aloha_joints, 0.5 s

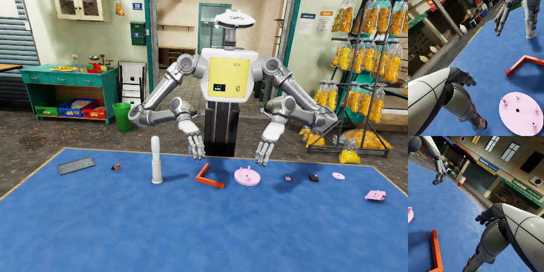R joints 19 43 -39 134 12 -66 42, 563 -147 152, 31 15 -94, 86 39 34, 104, tips 9 -10 133, 25 112 135, 6 113 135, -11 113 131. L joints 35 48 -44 132 39 -80 41, 554 143 152, 0 1 -100, -85 52 0, 87, tips 12 -9 136, 24 -108 131, 7 -117 128, -11 -128 122. Torso joints 714. Base. Camera 1386 -119 628, -90 0 -43, -2 100 5
[0.610, 0.836, -0.761, 2.302, 0.677, -1.397, 0.710, 0.84, 0.012, -0.009, 0.136, 0.024, -0.108, 0.131, 0.007, -0.117, 0.128, -0.011, -0.128, 0.122, 0.332, 0.751, -0.684, 2.335, 0.208, -1.152, 0.740, 1.00, 0.009, -0.010, 0.133, 0.025, 0.112, 0.135, 0.006, 0.113, 0.135, -0.011, 0.113, 0.131, 0.714, 0.000, 0.000, 0.000]

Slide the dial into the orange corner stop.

[0.500, 0.787, -0.908, 2.271, 0.593, -1.206, 0.495, 1.00, 0.007, 0.026, 0.125, 0.025, -0.127, 0.125, 0.007, -0.127, 0.126, -0.011, -0.129, 0.122, 0.332, 0.750, -0.684, 2.334, 0.208, -1.152, 0.740, 1.00, 0.009, -0.010, 0.133, 0.025, 0.112, 0.135, 0.007, 0.113, 0.135, -0.011, 0.113, 0.131, 0.714, 0.000, 0.000, 0.000]
